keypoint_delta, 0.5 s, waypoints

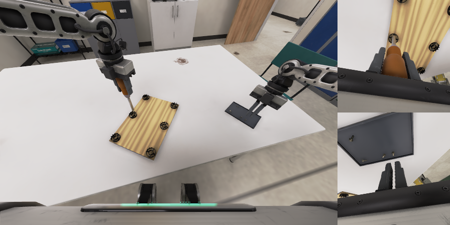R 375 412 311, -30 93 -24, 67 3 -74, 7. L -175 300 350, 0 100 -1, 92 0 -39, 37. Base. Head 0 52. Camera 464, 0 79 62, 100 0 0

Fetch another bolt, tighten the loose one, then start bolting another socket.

R498515497502503505506501497 L500499500491500503509500496 E500499
